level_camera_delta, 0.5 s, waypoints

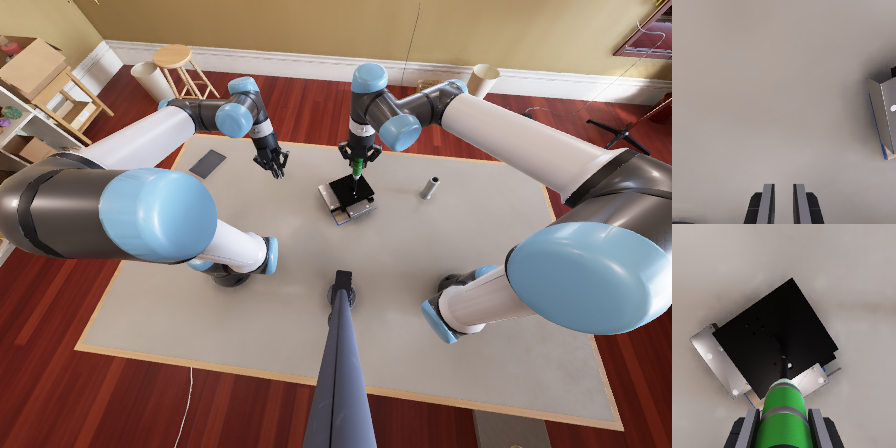R 74 588 500, 0 100 3, 99 0 -12, 31. L -213 665 518, 16 94 -30, 99 -15 3, 12. Camera 842, 0 91 42, 100 0 0

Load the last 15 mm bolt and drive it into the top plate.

R500499500500500500469 L484476514535513515500
